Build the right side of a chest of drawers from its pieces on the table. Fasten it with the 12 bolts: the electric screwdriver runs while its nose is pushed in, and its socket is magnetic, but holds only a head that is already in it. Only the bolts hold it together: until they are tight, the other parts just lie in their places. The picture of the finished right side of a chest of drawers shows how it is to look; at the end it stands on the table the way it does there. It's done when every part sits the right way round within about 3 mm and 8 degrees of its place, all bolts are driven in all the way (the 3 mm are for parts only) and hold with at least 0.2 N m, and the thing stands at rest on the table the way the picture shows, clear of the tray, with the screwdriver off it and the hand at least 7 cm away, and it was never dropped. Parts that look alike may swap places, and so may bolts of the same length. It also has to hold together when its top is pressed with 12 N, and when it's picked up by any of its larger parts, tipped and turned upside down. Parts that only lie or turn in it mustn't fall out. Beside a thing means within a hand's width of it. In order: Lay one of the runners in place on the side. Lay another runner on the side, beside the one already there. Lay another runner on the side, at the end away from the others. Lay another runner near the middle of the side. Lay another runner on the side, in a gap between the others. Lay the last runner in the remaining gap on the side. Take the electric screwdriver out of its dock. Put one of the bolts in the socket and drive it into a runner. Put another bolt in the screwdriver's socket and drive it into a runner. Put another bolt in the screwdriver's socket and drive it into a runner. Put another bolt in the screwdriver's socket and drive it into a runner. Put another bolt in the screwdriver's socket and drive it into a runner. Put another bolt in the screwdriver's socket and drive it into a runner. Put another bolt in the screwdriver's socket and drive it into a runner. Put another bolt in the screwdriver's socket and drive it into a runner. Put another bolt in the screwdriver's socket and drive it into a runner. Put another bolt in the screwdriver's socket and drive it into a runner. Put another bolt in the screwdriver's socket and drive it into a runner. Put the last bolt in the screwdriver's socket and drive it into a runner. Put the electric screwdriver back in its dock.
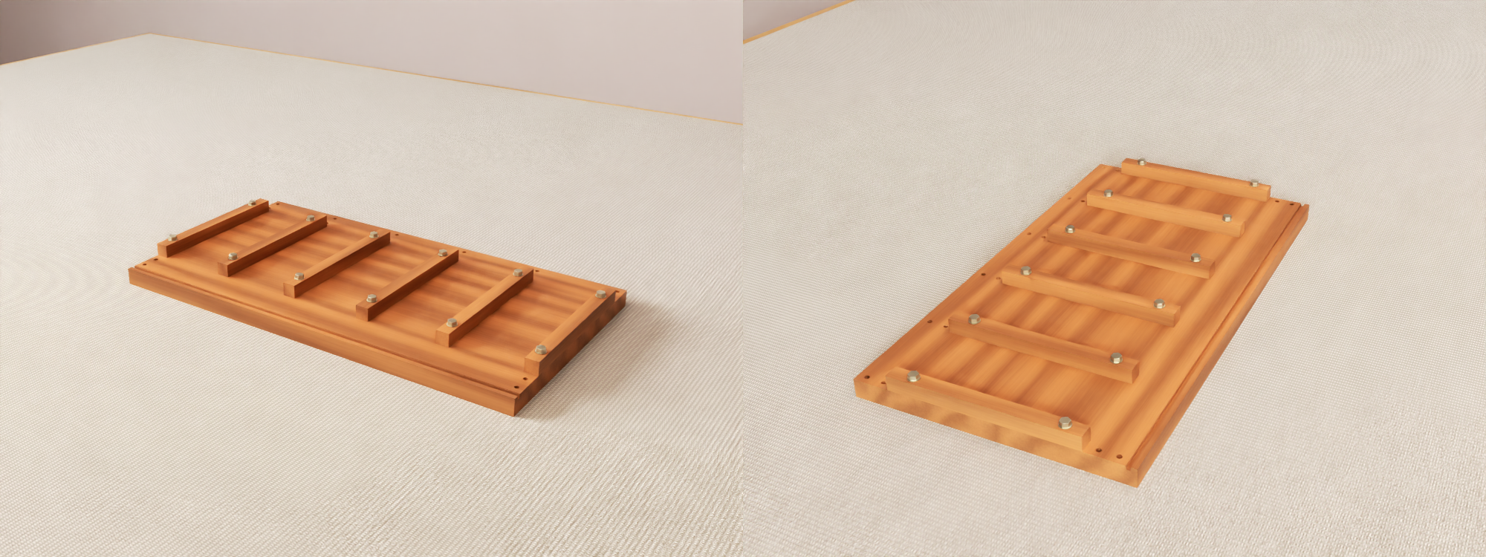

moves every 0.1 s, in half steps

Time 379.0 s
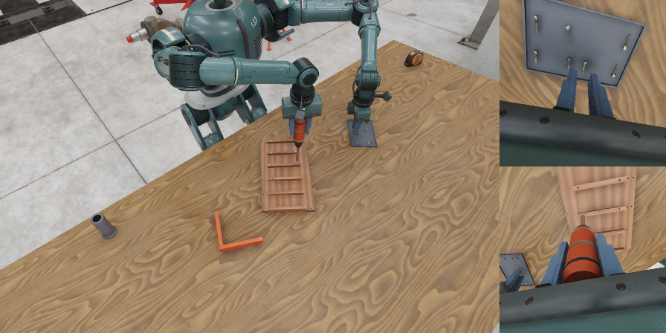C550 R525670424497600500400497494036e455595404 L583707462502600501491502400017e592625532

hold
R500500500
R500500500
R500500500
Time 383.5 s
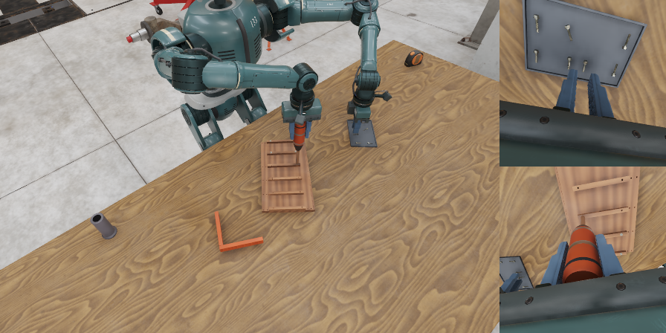C550 R525674424498600499400497494036e456597404 L583707462503600501491501400017e591625532

hold
R500510500
hold
hold
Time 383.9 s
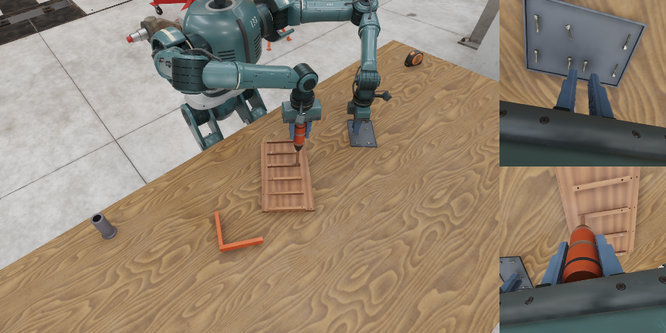C550 R525674424497600499400497494036e456597404 L583707462503600501491501400017e592625532

R497508499
hold
R500508500
hold
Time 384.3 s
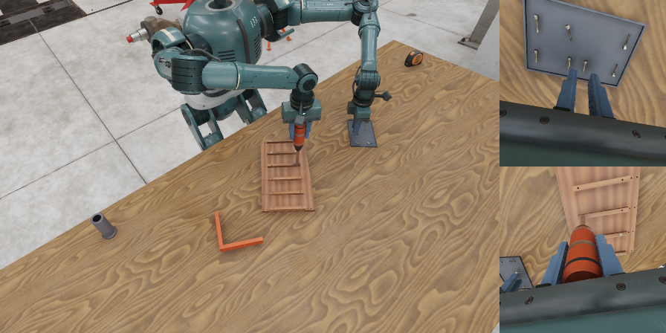C550 R525674424498600500400497494036e456597404 L583707462503600501491501400017e592625532

hold
R498510501
hold
hold
